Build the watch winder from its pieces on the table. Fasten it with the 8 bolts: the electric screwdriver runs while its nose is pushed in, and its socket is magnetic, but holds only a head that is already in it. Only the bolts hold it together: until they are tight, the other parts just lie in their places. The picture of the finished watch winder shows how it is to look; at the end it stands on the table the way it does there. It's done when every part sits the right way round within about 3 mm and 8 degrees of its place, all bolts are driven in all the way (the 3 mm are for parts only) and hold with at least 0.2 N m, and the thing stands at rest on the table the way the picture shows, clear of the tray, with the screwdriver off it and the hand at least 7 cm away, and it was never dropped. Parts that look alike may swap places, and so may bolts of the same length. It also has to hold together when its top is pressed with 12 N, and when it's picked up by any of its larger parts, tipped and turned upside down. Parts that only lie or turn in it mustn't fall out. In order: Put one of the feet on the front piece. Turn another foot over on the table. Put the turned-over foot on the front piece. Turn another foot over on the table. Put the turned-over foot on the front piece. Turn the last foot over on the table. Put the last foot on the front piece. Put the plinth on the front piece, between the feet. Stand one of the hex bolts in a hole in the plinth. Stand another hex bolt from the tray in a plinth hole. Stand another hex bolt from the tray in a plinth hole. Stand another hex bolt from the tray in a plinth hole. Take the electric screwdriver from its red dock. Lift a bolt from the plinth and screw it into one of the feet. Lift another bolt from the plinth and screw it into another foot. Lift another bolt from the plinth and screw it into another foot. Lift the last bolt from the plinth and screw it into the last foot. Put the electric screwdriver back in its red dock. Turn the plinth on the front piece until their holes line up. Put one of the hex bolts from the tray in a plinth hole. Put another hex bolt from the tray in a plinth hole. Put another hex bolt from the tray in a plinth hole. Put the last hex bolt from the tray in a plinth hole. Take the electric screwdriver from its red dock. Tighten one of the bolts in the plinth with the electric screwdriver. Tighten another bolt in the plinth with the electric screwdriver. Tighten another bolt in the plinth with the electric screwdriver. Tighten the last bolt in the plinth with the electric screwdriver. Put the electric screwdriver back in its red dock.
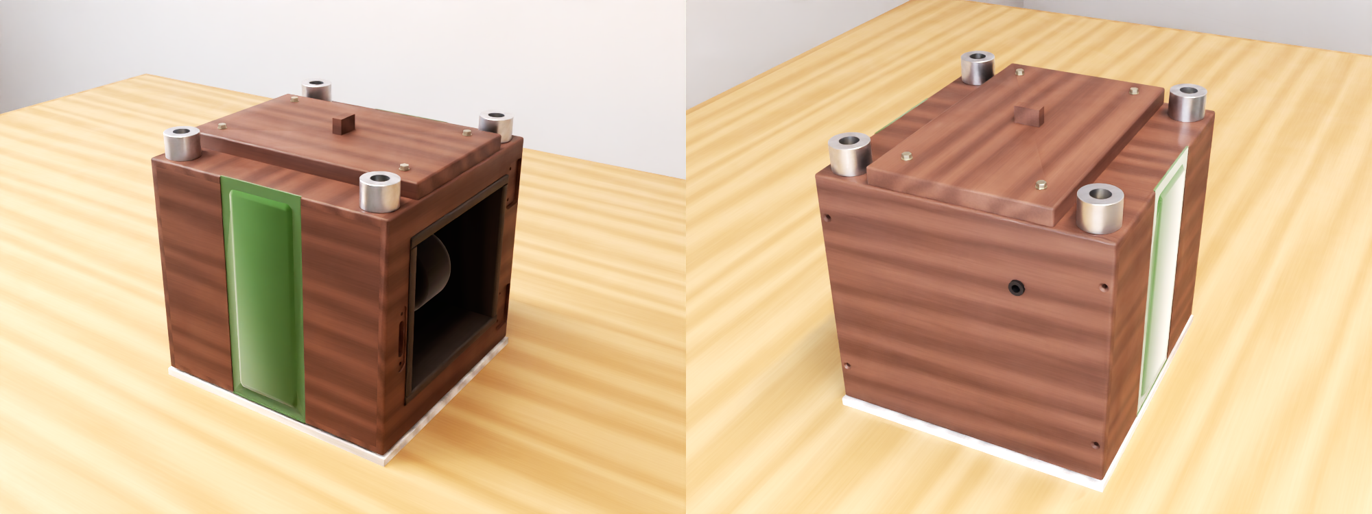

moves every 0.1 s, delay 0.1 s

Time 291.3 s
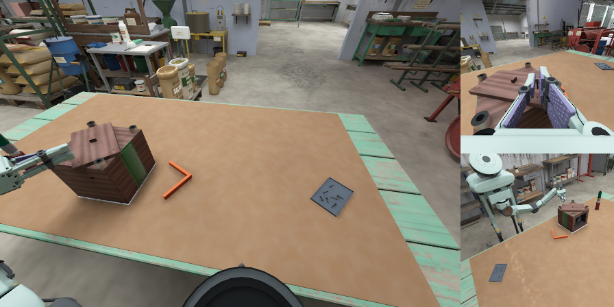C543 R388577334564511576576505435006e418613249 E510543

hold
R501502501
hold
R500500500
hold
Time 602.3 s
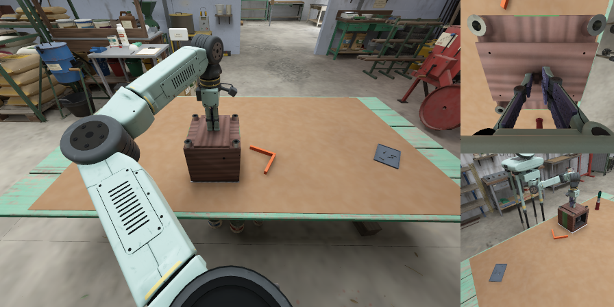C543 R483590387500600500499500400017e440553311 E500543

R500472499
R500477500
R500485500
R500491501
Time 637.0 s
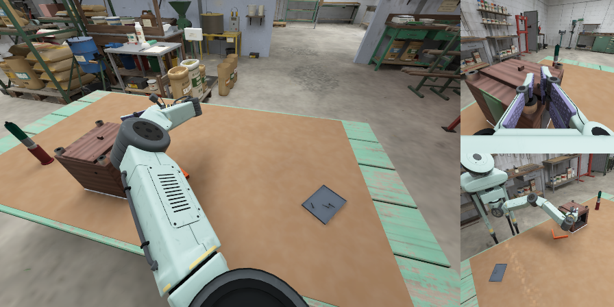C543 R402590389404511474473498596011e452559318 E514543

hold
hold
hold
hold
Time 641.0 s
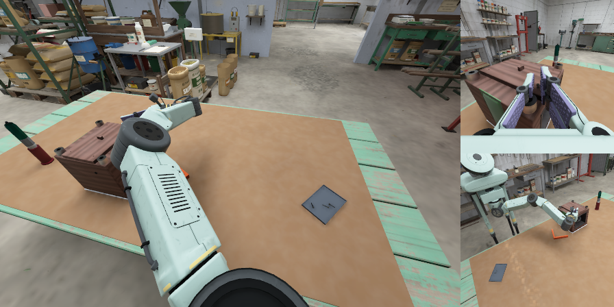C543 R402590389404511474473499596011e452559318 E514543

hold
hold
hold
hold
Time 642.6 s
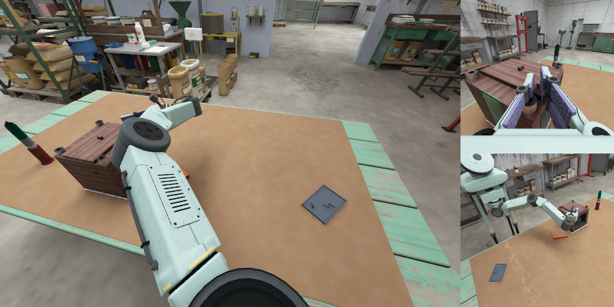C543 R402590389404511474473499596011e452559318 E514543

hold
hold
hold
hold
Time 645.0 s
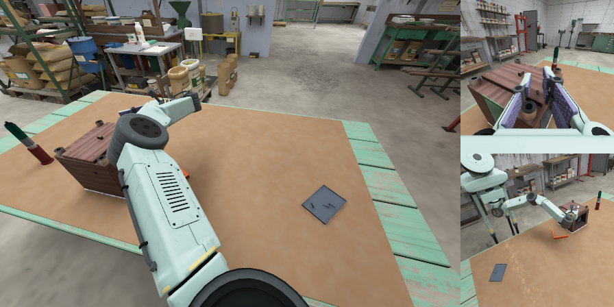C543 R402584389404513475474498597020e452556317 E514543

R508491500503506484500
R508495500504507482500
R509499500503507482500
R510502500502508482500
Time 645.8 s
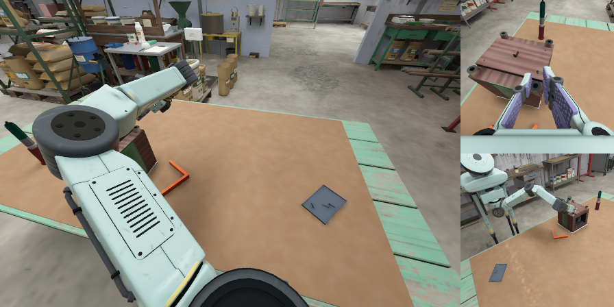C543 R416583388422563504505499600020e438543298 E514543

R546513491497527483500
R551515491496530484500e477508470
R551516490494531487500e477523478
R550517489494530489500
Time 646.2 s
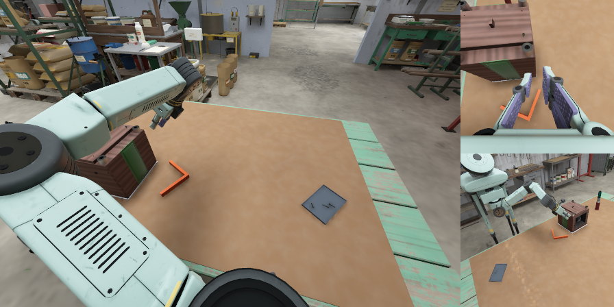C543 R434588384442577527541499591020e431543288 E514543

R551517489494530491500
R553517488493531492500e489518492
R552517488492530493500
R552519488491531494500
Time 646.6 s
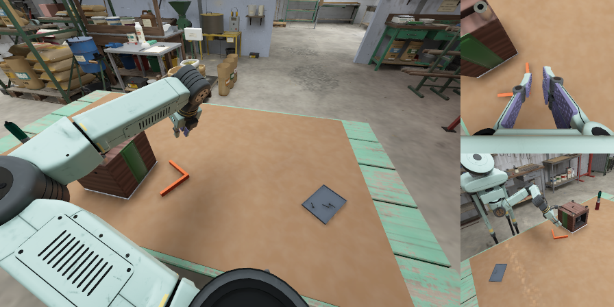C543 R456595379467586539577500564020e424551282 E514543

R552518487491531495500
R551516487491530496500
R551515487491530497500e504506512
R552516486490531498500
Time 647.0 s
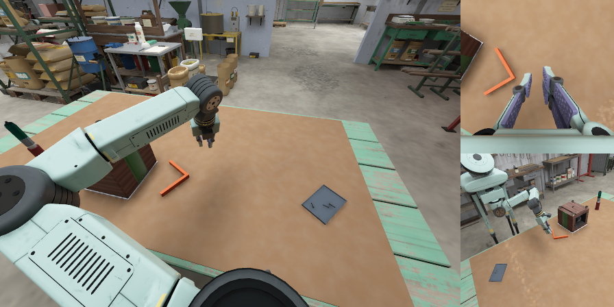C543 R478601374491592537597500524020e423557284 E514543

R552516485491531499500
R552516485491533500500
R551515485491534501500
R552515483492537502500
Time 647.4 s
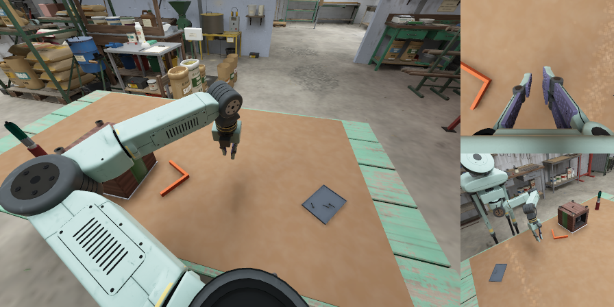C543 R500608367506597525597500477020e427560292 E514543

R548515482494538503500
R543514482495538503500
R541513482495538504500
R540512482496539504500
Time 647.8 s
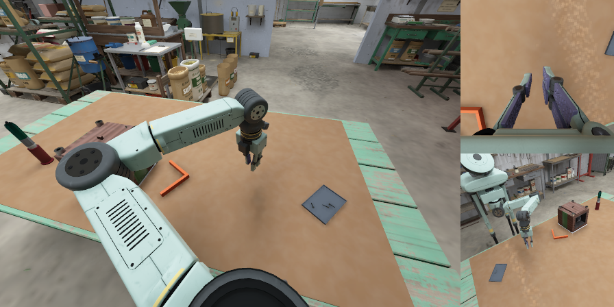C543 R520614359511599511570500429020e435564305 E514543

R539511483498540504500
R535510483498538503500
R534509483499539503500
R532508483500539502500
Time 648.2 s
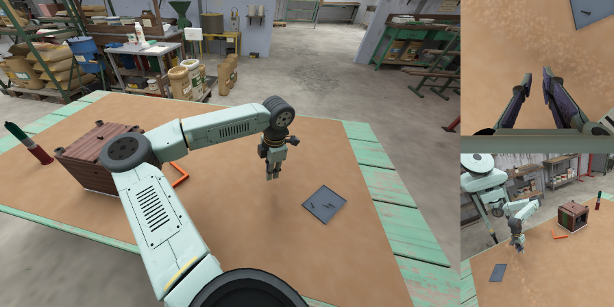C543 R536619352509600502519500402020e446566316 E514543

R530508483500538502500e525510518
R529509482500539502500
R528509483500539502500
R527508483501538502500
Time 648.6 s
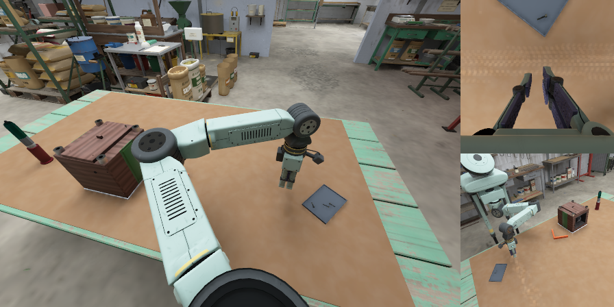C543 R549622344505600498462500407020e457569324 E514543

R528509482501539501500
R528509482501539501500
R528510483501539501500
R528511484502538500500
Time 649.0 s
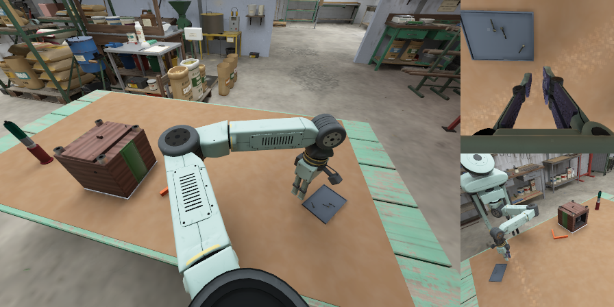C543 R563626336501600498413499450020e472571331 E514543

R527512485502537500500
R524513486501534500500
R518514490501526500500
R511514494501516499500
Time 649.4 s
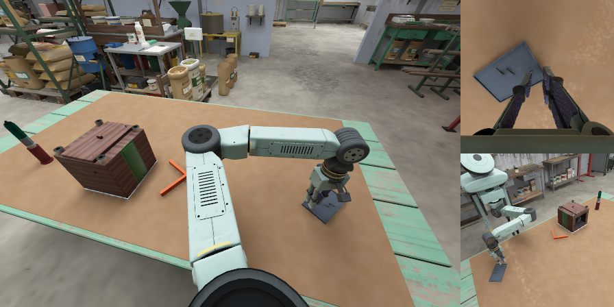C543 R572631331499600499400499493020e481573334 E514543

R505512497500508499500
R501509499500503500500
R500506500
hold
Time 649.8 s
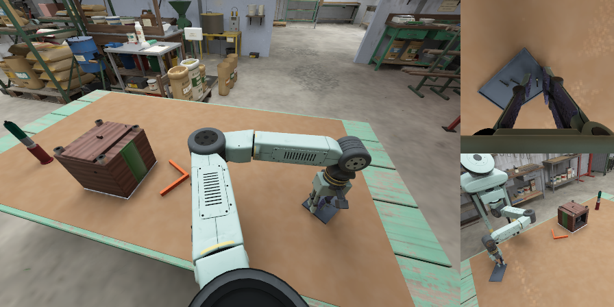C543 R574636329500600500400500504020e484576334 E514543

hold
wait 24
R500502500500499500490
R500505501500498500500
R501506501500495500500
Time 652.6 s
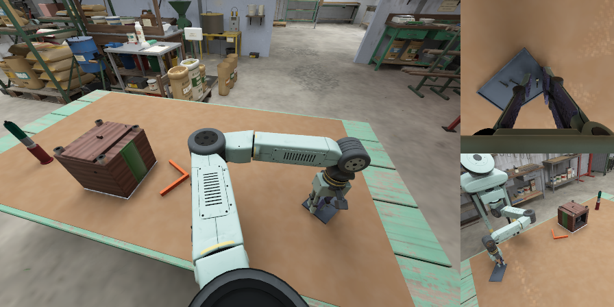C543 R574637329500600500400500503019e484576334 E514543

R504504501500492500500
R506501501500490500500
R508501502500487500500
R508500502500486500500
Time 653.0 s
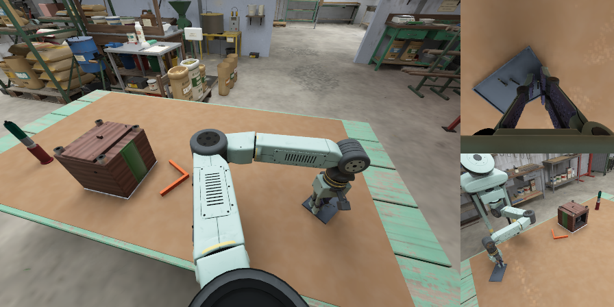C543 R575638330500600500400500493011e485577335 E514543

R506500501500488500500
R504500500500492500500
R501498500501496499500e500503500
R499497500
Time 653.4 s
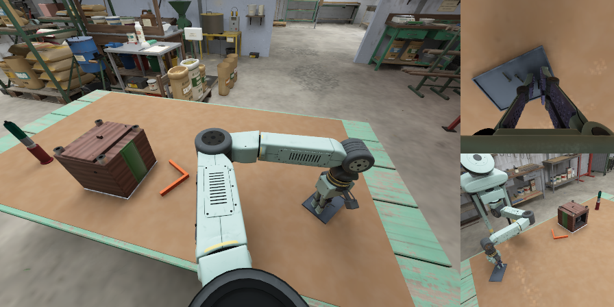C543 R578638330499600500403499476010e488577335 E514543

R497496500500500500500
R497497501500500500510
R498497501
hold
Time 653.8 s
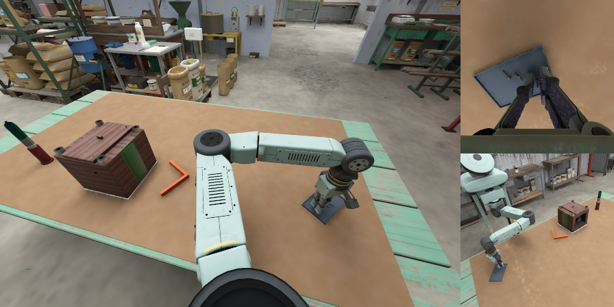C543 R577637331500600500403500475011e487578335 E514543

R500499500
hold
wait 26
R500500500500499500490
R501502501500495500500
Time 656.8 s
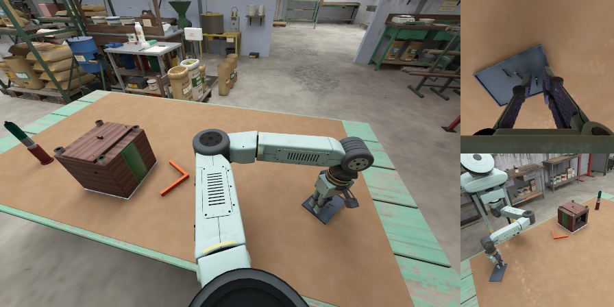C543 R577637331500600501403500475020e486577335 E514543

R501504501500493500500
R501505500499494500500
R501505500
R501505500500499500500
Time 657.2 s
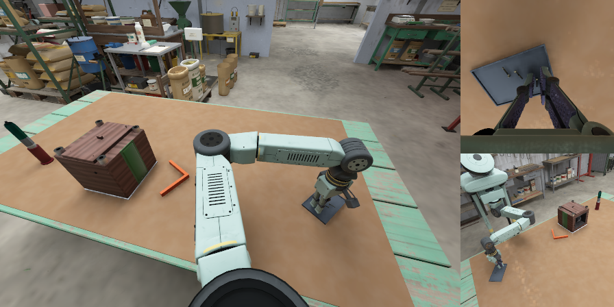C543 R577638331500600500406500467010e487578335 E514543

R500505499
R500505499
R500500500
hold
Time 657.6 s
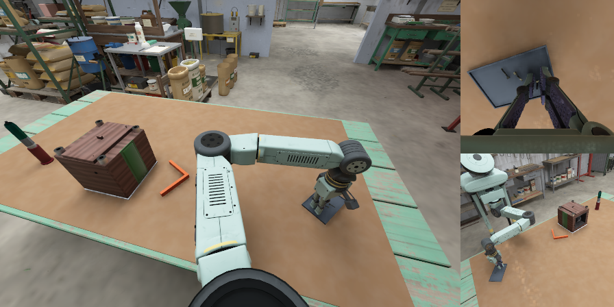C543 R577640331500600500406500466010e487579335 E514543

hold
hold
hold
hold
hold
R500501500
R500502500
R500503500
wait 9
R500503500500500500495
R500503500500500500495
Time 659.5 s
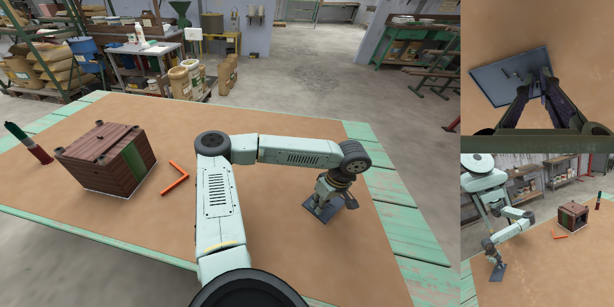C543 R577640331500600500406500466010e487579335 E514543

R500503500500500500495
hold
hold
hold
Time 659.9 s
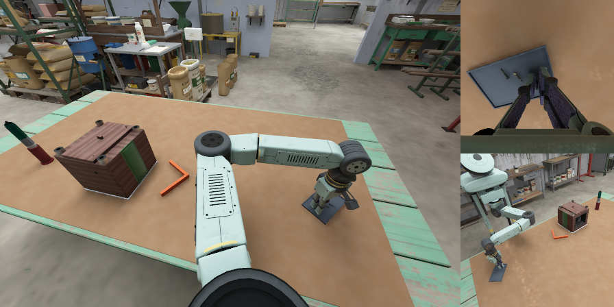C543 R577640331500600500406500466006e487579335 E514543

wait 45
R501500501
R500495501
R496490502500495500500
R490487503499488500500
R482485507499479499500
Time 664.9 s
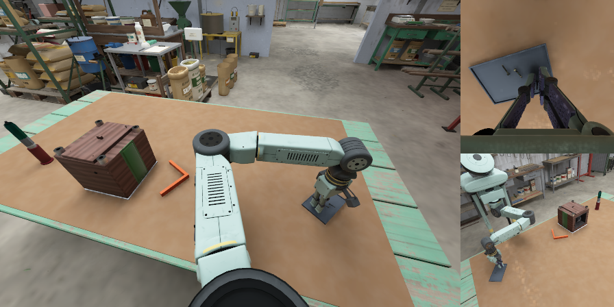C543 R576636331500600500409500459006e485577335 E514543

R473483511499469499500
R466483512498463499500
R463485512498461499500
R463487512499461498500
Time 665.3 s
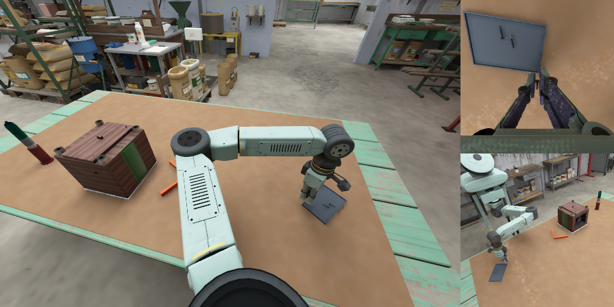C543 R564630336502600498435500424006e475574332 E514543

R463487511499460498500
R464487510499461498500e465496482
R463487511499460498500
R463487512499460498500
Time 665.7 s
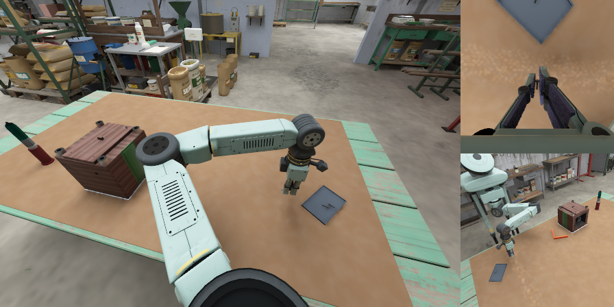C543 R548626340507600500488501401006e458574325 E514543

R463487512500460497500
R462485512501460496500
R461485511502460496500
R459485511503460496500
